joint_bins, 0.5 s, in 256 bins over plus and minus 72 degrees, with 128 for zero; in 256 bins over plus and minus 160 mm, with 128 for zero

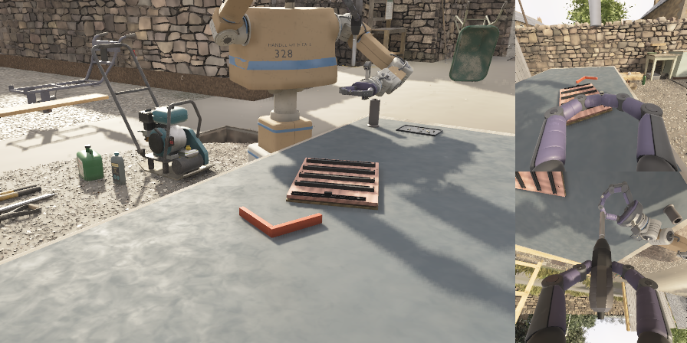R joints 137 -2 -115 38 -67 57 1, 531 -41 1181, 29 48 -83, -85 52 0, 22, tips 0 -19 145, 0 20 145. L joints 54 24 -68 89 -4 2 145, 533 -44 949, 48 -88 0, -88 -48 0, 0, tips 0 7 130, 0 -5 130. Torso joints 416. Base. Camera 1757 -913 1196, -86 39 -33, 41 91 0

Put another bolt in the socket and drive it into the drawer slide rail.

113 150 162 173 124 78 154 14 128 128 128 128 128 128 124 127 129 133 133 118 125 1 128 128 128 128 128 128 128 128 128 128
